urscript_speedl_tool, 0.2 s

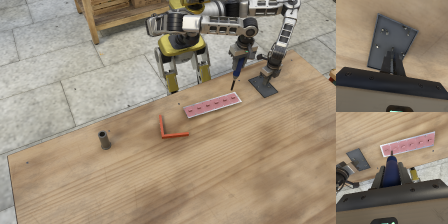R 327 852 903, 0 100 0, -94 0 -35, 32. L 549 1085 1023, 0 100 1, 84 0 55, 8. Base. Camera 1876, 0 80 60, 100 0 0

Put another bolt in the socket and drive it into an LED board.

speedl(in_tool([0.000, 0.000, 0.000, 0.00, 0.00, 0.00]), a=5) # right
rq_move(255) # right
speedl(in_tool([0.002, -0.005, 0.028, 0.00, 0.00, 0.00]), a=5) # left
rq_move(234) # left
set_base([0.000, 0.000, 0.00])
